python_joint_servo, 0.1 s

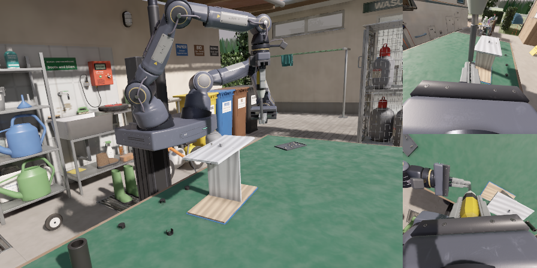R joints -32 45 12 70 -24 80 12, 469 70 374, 0 -1 -100, 60 -80 1, 33. L joints 54 61 44 114 52 29 29, 465 79 227, 34 -92 -19, -94 -35 0, 1. Torso joints 595. Base. Camera 929 -908 436, -61 76 -23, 79 61 -7
right.servo_j([-0.562, 0.793, 0.209, 1.224, -0.420, 1.396, 0.205])
right.gripper.move(0.033)
left.servo_j([0.945, 1.071, 0.763, 1.988, 0.900, 0.512, 0.503])
left.gripper.move(0.001)
torso.move(0.595)
base.move(0.000, 0.000, 0.000)

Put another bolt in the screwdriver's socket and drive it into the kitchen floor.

right.servo_j([-0.591, 0.794, 0.154, 1.214, -0.380, 1.392, 0.427])
right.gripper.move(0.000)
left.servo_j([0.947, 1.072, 0.765, 1.988, 0.901, 0.512, 0.502])
left.gripper.move(0.000)
